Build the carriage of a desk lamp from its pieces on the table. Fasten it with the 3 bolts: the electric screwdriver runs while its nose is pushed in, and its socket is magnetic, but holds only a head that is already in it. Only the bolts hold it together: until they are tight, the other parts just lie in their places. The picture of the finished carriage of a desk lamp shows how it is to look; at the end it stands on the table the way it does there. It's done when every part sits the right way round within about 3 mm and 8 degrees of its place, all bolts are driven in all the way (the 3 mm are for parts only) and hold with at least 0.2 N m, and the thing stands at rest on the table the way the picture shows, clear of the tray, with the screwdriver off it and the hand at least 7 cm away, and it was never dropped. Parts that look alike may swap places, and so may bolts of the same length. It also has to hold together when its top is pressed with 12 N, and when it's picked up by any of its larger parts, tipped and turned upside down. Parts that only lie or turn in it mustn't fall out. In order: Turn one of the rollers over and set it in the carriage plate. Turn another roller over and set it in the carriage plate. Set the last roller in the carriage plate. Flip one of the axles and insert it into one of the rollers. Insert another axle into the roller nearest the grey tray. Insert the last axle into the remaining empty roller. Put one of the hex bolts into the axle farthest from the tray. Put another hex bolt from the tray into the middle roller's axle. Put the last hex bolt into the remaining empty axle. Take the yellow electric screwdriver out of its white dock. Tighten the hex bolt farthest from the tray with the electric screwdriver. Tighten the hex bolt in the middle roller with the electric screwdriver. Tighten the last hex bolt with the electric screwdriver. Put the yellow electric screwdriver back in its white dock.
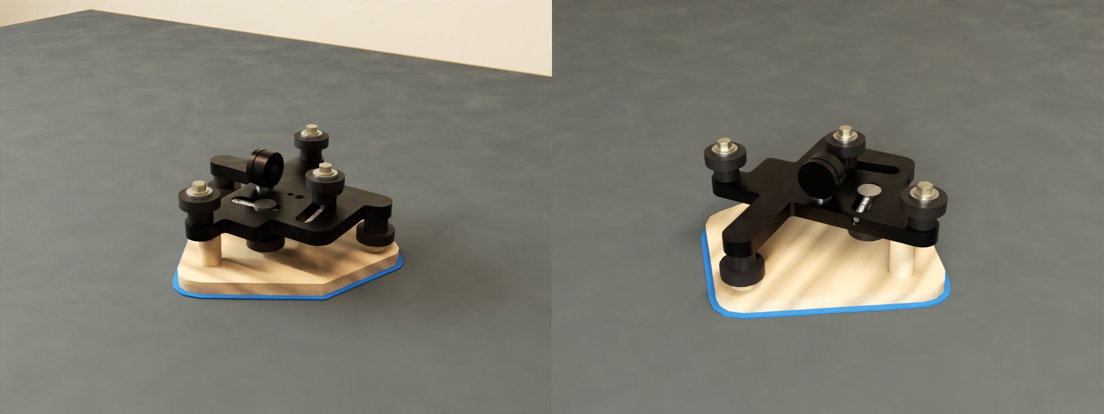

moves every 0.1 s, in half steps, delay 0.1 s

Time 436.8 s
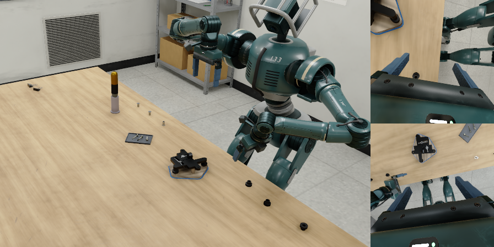C528 R531651611500600500438500578110e504621676 L577715584488591539586490550110e657661543

L511516446461520491500e480486494
L507508451465516493500
L506504456470514493500
L507502462475512494500
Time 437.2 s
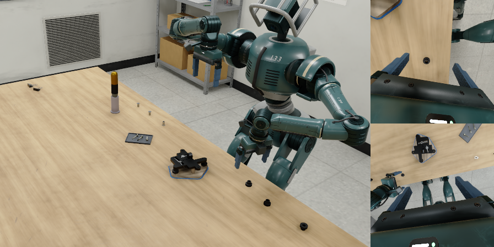C528 R531651611500600500438500578110e504620676 L579718573497599514592498539110e653658542

L504498469481508496500
L502498477485506498500
L500498486489504497500
L500500493
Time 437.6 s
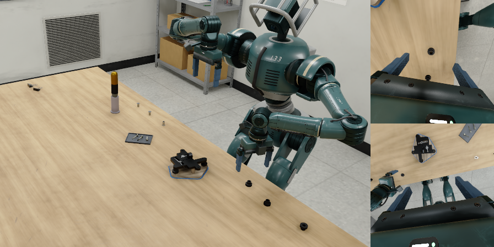C528 R531651611500600500438500578110e504620676 L580718567500600501594500534110e651657542

hold
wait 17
L500502500500502500500
R500504500502504496500 L500508500500506500500
R498510501506508494496e504496502 L500516500500510500460
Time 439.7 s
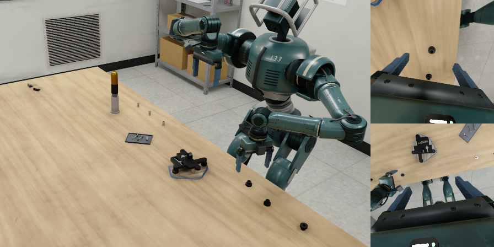C528 R531651611500600500438500578110e504620676 L580718566500600499594500533110e651657542

R497516499510514489500e503490505 L500528500500516500460e497502499
R496520500511520484495e501488506 L500536500500520500460
R496526500512524478500e500490507 L500538500500518500460
R494532501514526477496 L500538500500514500460
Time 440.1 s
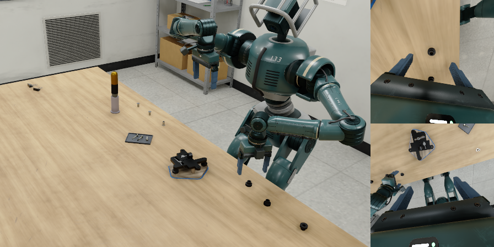C528 R530654611509599505446500584101e504619677 L580723566500600499597500523088e650658542

R494532501513528475500 L499528498500508500460
R493532500510528475496 L500518500500502500468
R493532500510528475500 L500508500500500500500
R494532501509528473495
